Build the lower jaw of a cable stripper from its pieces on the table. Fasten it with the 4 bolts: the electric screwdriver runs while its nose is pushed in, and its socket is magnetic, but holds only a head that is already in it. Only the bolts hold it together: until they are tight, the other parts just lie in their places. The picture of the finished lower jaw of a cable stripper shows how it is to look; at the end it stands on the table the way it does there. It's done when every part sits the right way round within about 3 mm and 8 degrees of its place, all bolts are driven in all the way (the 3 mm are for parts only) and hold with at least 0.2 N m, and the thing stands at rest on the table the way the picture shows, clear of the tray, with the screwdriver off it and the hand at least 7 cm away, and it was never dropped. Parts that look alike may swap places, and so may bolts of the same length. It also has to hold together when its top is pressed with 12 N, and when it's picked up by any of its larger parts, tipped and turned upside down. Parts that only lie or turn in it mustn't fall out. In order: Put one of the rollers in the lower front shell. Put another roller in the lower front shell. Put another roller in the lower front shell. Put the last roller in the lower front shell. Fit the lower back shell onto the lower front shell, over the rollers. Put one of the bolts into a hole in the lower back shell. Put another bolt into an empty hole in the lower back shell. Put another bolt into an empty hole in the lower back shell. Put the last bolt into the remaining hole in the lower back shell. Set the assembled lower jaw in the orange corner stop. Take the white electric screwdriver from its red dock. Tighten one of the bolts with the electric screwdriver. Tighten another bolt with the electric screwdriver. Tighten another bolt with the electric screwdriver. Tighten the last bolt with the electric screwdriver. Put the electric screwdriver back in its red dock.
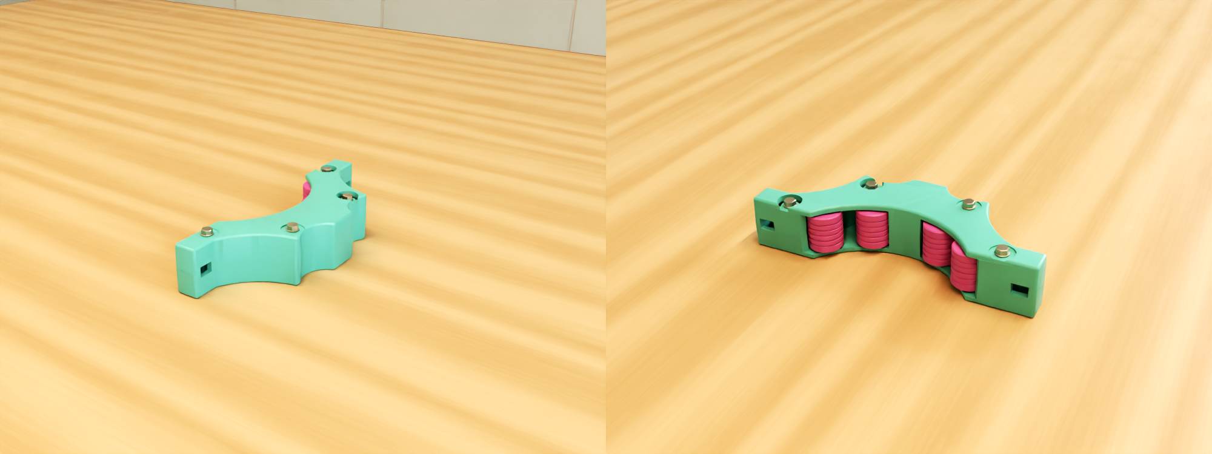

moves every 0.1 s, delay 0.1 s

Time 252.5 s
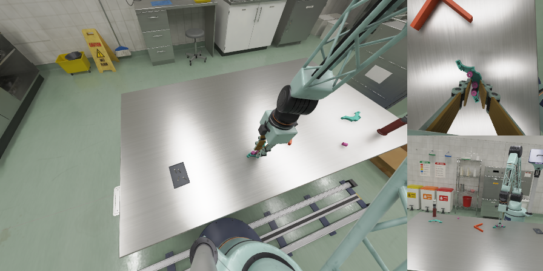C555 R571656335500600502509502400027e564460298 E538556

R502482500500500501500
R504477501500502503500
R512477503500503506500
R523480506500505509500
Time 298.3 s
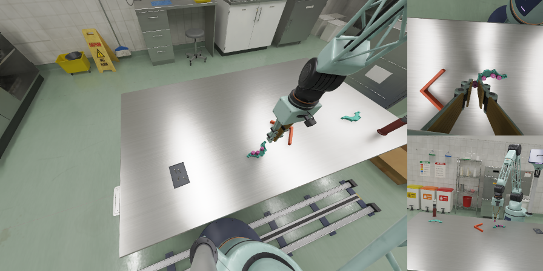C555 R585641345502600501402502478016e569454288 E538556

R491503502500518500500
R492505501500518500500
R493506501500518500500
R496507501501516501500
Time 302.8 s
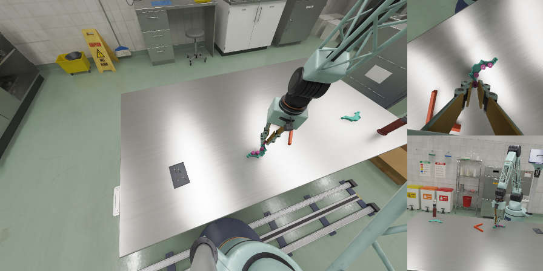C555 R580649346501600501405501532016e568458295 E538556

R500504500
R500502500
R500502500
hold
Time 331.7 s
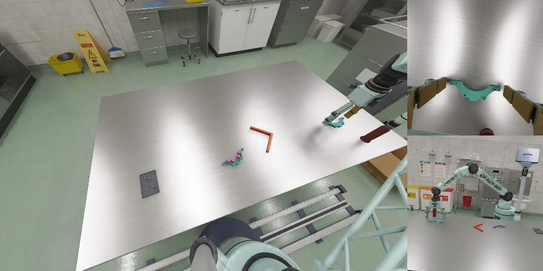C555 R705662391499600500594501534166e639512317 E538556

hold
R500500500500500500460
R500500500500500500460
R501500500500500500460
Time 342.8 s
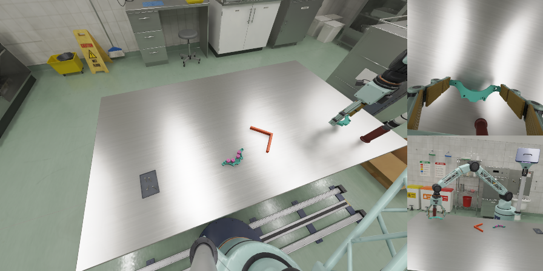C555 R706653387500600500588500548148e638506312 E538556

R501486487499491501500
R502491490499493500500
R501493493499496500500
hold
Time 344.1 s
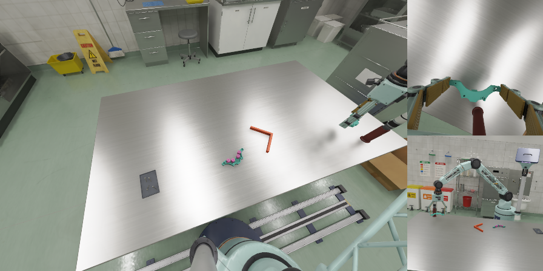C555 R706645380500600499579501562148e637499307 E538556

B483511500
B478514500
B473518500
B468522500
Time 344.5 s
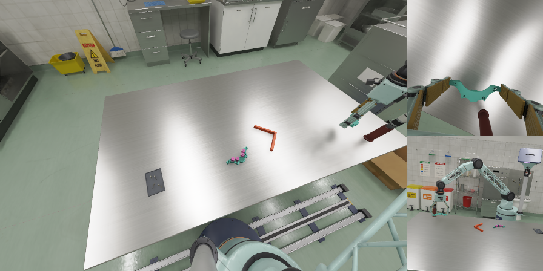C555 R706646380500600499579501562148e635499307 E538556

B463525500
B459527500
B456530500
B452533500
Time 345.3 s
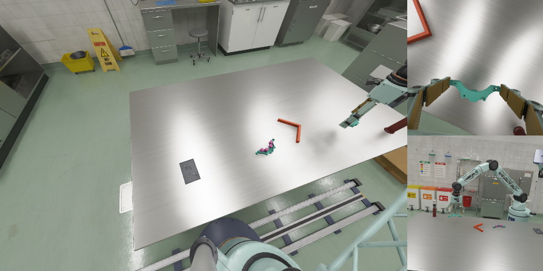C555 R706645380500600499579501562148e637499307 E538556

B440540500
B439540500
B440541500
B440541500
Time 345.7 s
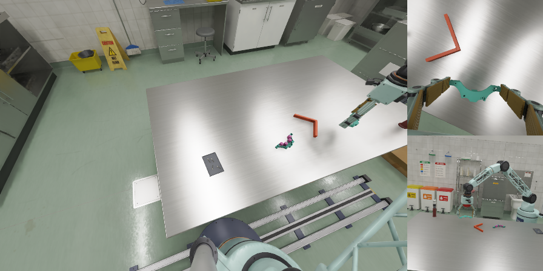C555 R706645380500600499579501562148e637499307 E538556

B440540500
B441539499
B442538499
B445537500
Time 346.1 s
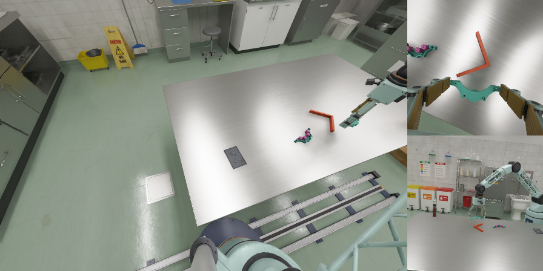C555 R706645380500600499579500562148e633499306 E538556

B447535500
B450533500
B454531500
B458528500
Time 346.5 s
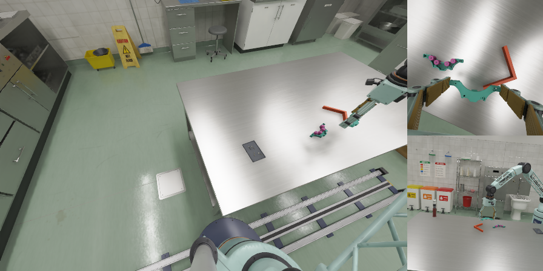C555 R706645380500600499579500562148e637499307 E538556

B462525500
B467522500
B471520500
B476516500
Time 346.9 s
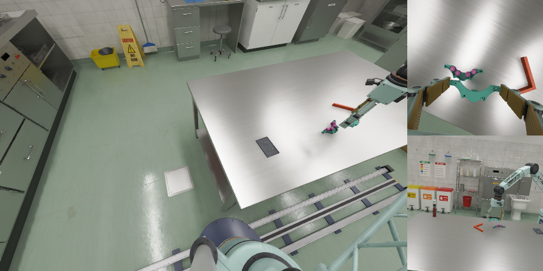C555 R706645380500600499579500562148e637499307 E538556

B481512500
R501500500 B487509500
B492506500
hold
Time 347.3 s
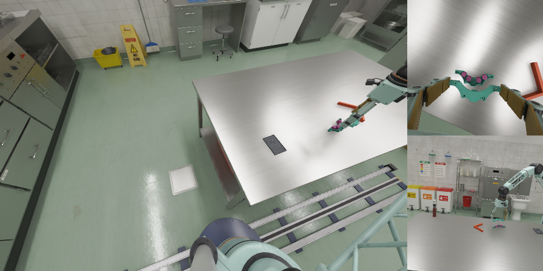C555 R706645380500600499579500562148e636499307 E538556

hold
hold
hold
hold
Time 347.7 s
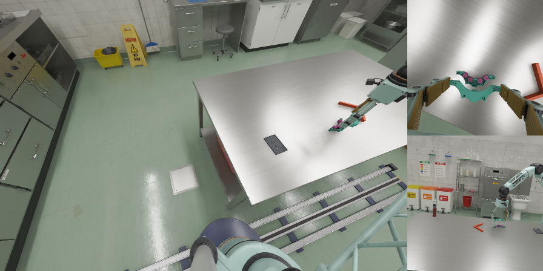C555 R706645380500600499579501562148e637499307 E538556

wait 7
R500501500
R500505500
R501509500
R501513500
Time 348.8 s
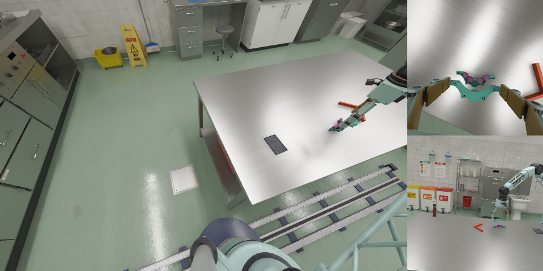C555 R706646380500600499579501562148e637500307 E538556

R501514500
R500512500
R500508499
R500504499
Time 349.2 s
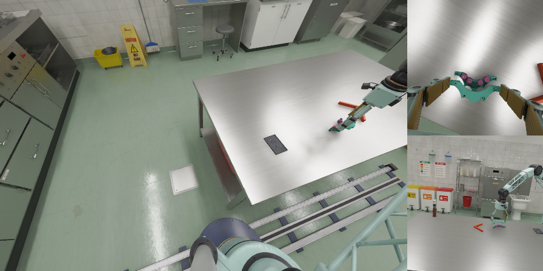C555 R706652380500600499579501562148e638503309 E538556

hold
hold
hold
hold
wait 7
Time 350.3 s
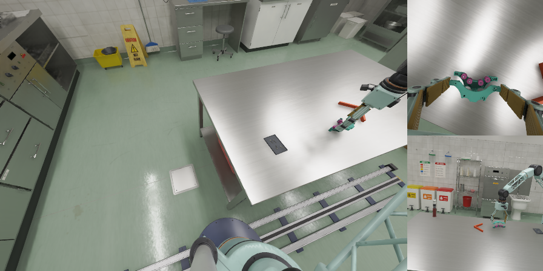C555 R707653380500600499579501562148e639503309 E538556

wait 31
R498500502
R497501504
R497502505
R497502504
R496502504
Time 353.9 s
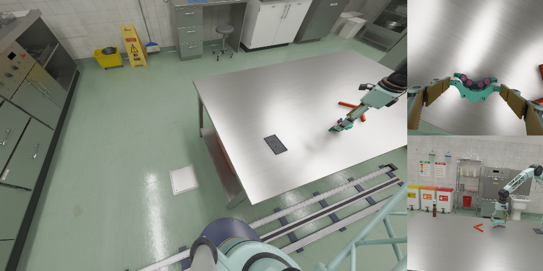C555 R706653381500600499579501562148e638503310 E538556

R496501504
R497502505
R497502504
R497504503
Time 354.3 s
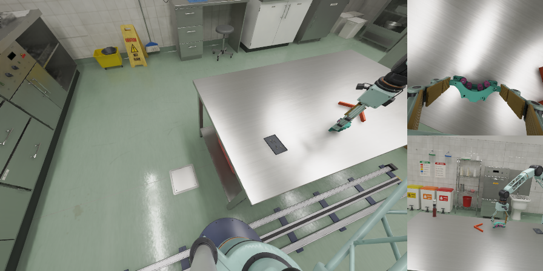C555 R704654383500600499579501562148e637504311 E538556

R498504502
R499505502
R500504500
R500504500
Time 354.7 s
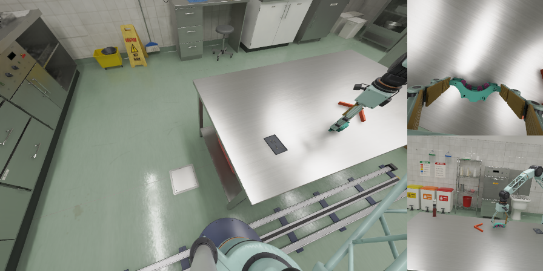C555 R703656384500600499579501562148e637505312 E538556

R500503500
R500504500
R500503500
R500502500
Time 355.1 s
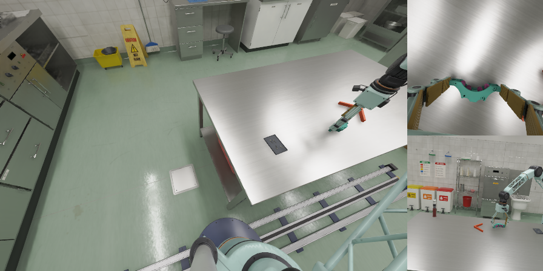C555 R703658384500600499579501562148e638506312 E538556

R500501500
R500502500
hold
R500502500
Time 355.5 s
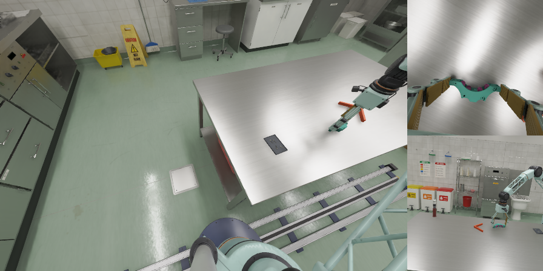C555 R703658384500600499579501562148e638506312 E538556

R500502500
hold
R499502500
R499503500
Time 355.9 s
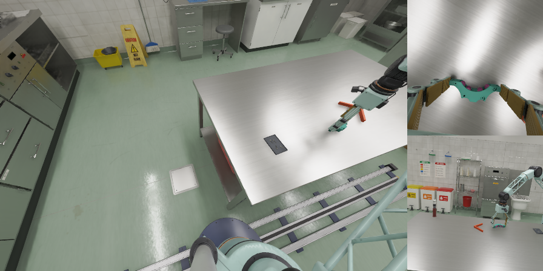C555 R703659384500600499579501562148e638507313 E538556

hold
R500500500
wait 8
R500501499
hold
R500501500
R500501501
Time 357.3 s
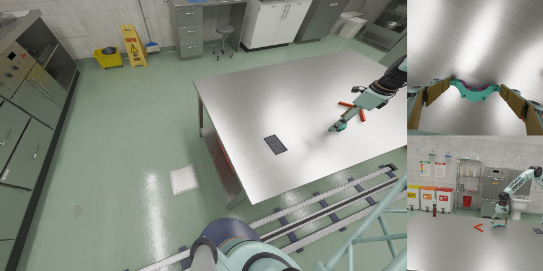C555 R703659384500600499579501562148e638506312 E538556

hold
R500501501
R499501501
hold
R499501500
hold
R500502499
R501502500
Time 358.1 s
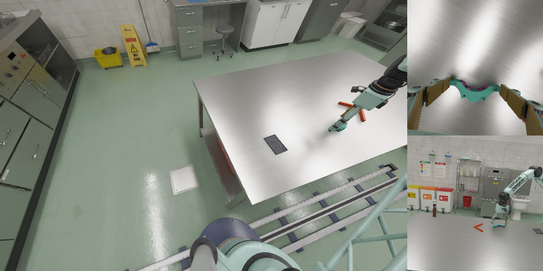C555 R703659384500600499579501562148e638506313 E538556

hold
R501502501
hold
R501502502
R501503502
R500503501
R500501501
R501501501
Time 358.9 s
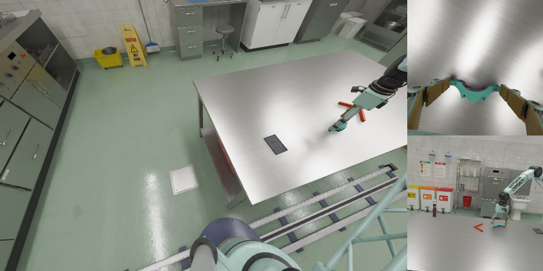C555 R703659384500600499579501562148e638507313 E538556

hold
hold
hold
hold
R500502500500500500518
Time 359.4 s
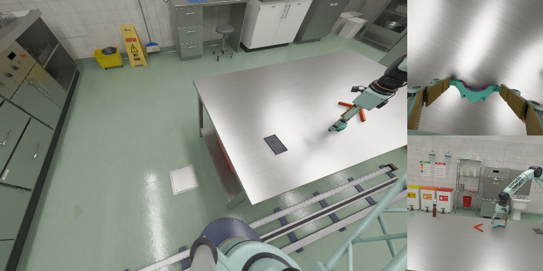C555 R703659385500600499579501562148e638507313 E538556

R500502501
R500501501
hold
hold
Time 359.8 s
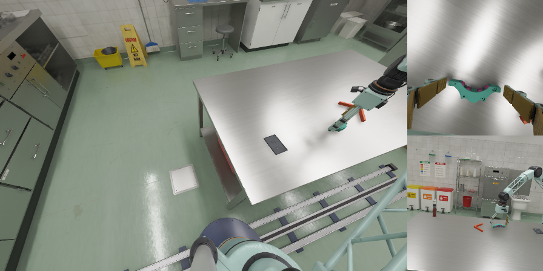C555 R703659385500600499579501562166e638507313 E538556

hold
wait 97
R500495500
R500488499
R500478499
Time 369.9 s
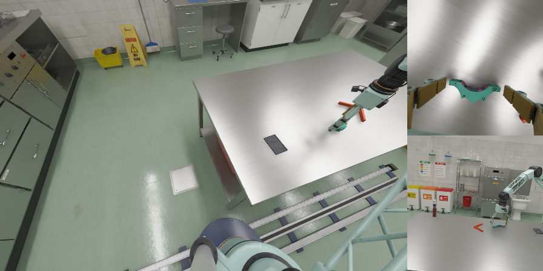C555 R703658385500600499579501562166e638507313 E538556

R499472500499499499500
R489471497496497497500
R476473491493496495460
R465478486491496493460
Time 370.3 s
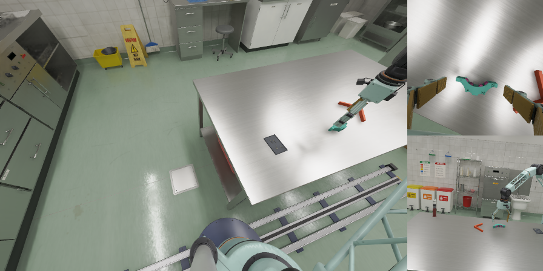C555 R700646384503600496577500564166e634500310 E538556

R457484483489495492460
R453491482489495492460
R452493481489495492460
R452495481489495492460
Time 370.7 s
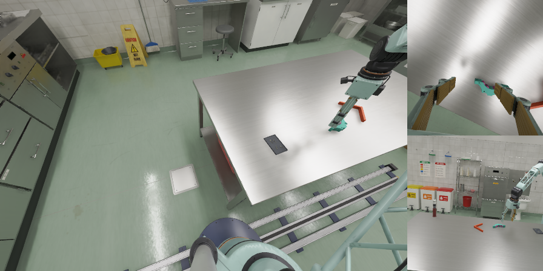C555 R682640376515598485572499569114e617488311 E538556

R452497482489495491460
R452498481489495491460
R452499481489495492460
R452499481489496492460
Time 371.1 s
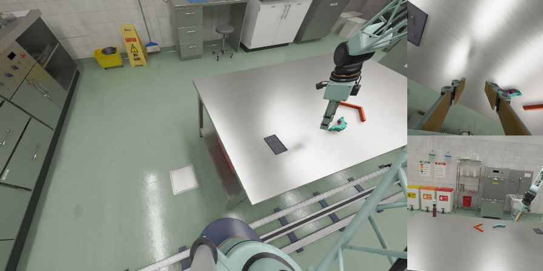C555 R664639369528593476567498574063e599480312 E538556

R452499482490496492464
R452499482490496491500
R452500481490496491500
R452501482490496491500
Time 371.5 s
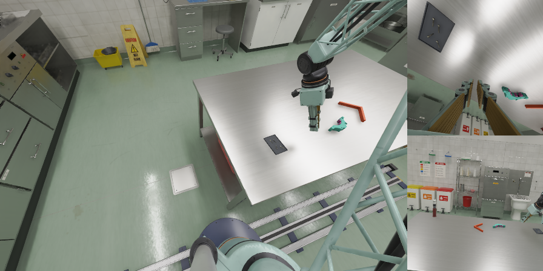C555 R640639360544583467561499580013e582476316 E538556

R452501481491496491500
R452504481491496491500
R452506481491496490500
R456510483492496491500
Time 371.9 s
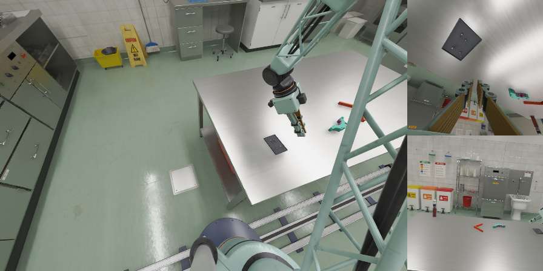C555 R620639352559572462554500584013e564477321 E538556

R460512485493497492500
R471517489494498493500
R481522493495498494500
R491521496496499497500
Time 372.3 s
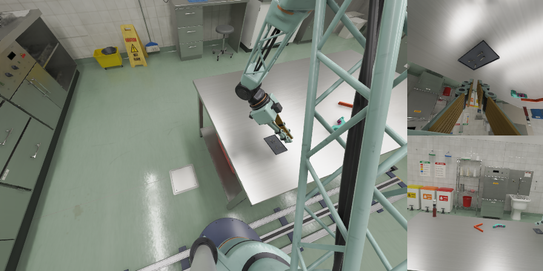C555 R605645347570560461549500587013e547485330 E538556

R497517499498500499500
R500510500
hold
R500501499
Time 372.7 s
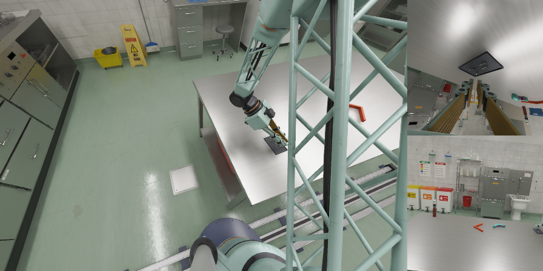C555 R603651346572557460548501588013e544493337 E538556

hold
R500500500
hold
hold
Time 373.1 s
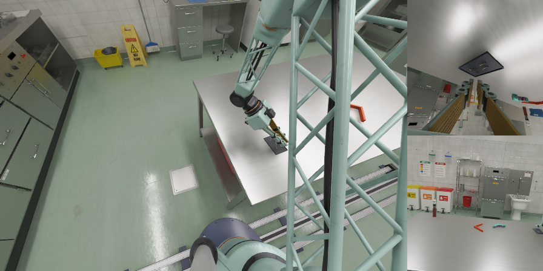C555 R603652346571558460549501587013e544492337 E538556

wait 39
R500501500
R501504500
R501508500500501500500
R501511500
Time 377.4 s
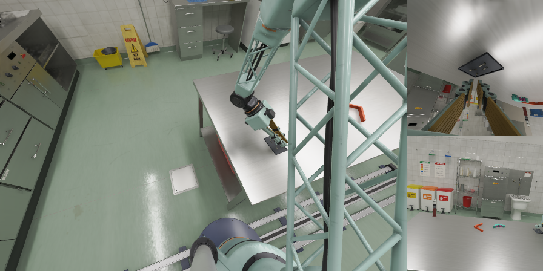C555 R604653346571558460549501587013e544493337 E538556

R501512500500501500500
R501510500
R500507500
R499504500
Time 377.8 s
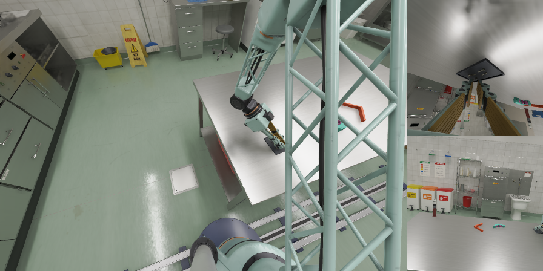C555 R604657346570557458550501587013e545497340 E538556

R500503500
R500502500
R500502500
R500502500
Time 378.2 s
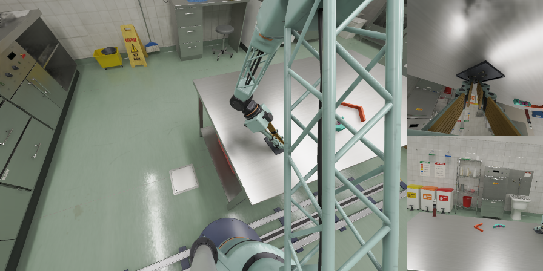C555 R604659346571558459550501587013e545498341 E538556

R500503500
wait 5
R500503500500500501494
R500502500500500501494
R500502500501500500494
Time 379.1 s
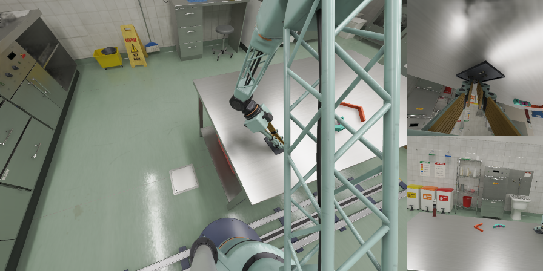C555 R604659346571557458550502587009e545498342 E538556

hold
R500502500500500501500
hold
hold
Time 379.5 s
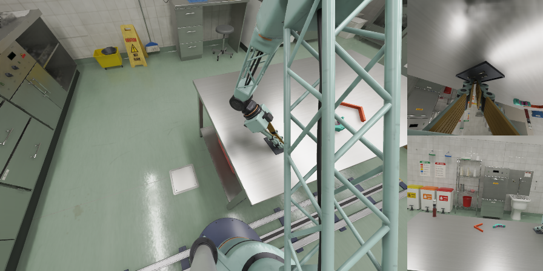C555 R604659346570558459550501587006e544498342 E538556

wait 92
R500501500
R500497500
R500490500501500501500
R503481501502501504500
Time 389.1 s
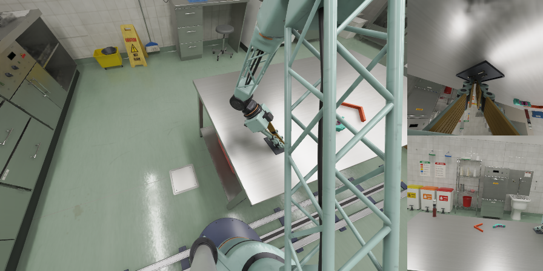C555 R604658346570558459550502587006e545498341 E538556

R506475501504502507500
R516473503505504510500
R527474506507504512500
R539478509508504513500
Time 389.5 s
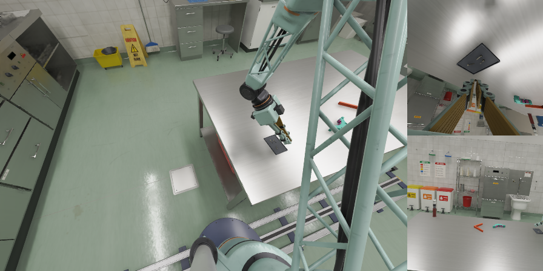C555 R609647347562568460552502585006e551485331 E538556

R544482509508505513500
R548488511509505513500
R549492512509504513500
R549494512510504513500
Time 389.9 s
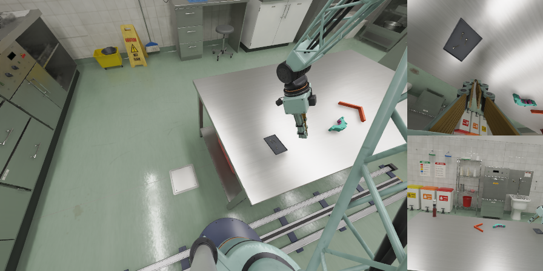C555 R628640352544583466558503581006e571474316 E538556

R549497513510504512500
R549497512511504512500
R549499512511504512500
R549498510512504512500
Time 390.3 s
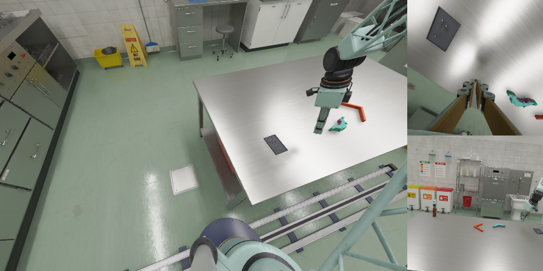C555 R646639356527593474562504578006e591472307 E538556

R548499512512504511500
R548499511512505511500
R548500512512505511500
R550500512512504511500
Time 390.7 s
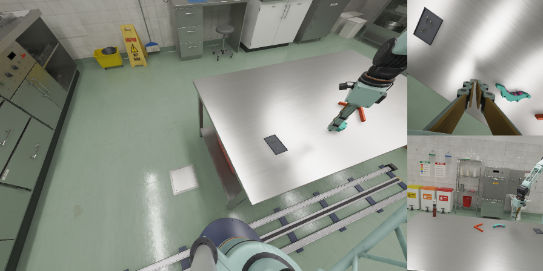C555 R670637362506599489568504573006e610475300 E538556

R549499513513504511500
R549501512513505511500
R548501511513505511500
R548504512513505511500
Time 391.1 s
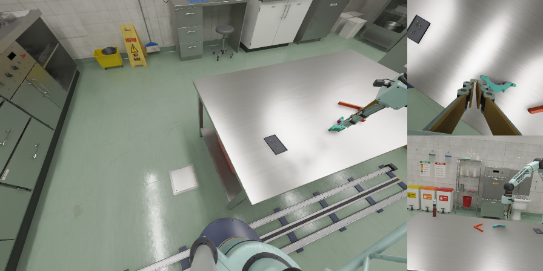C555 R691636367488599505572505569006e629483295 E538556

R548506512514505510500
R544509512514505510500
R539512510513505509500
R531517508511505507500
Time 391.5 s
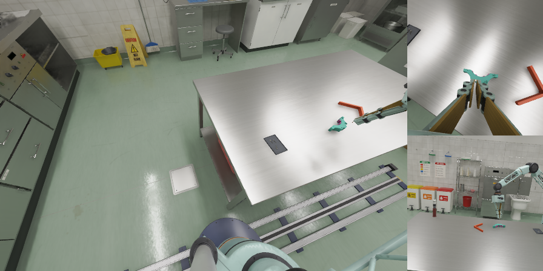C555 R712638372474594523576505565006e649497291 E538556

R521520506509504506500
R511520505507503504500
R503518502505502503500
R499510501
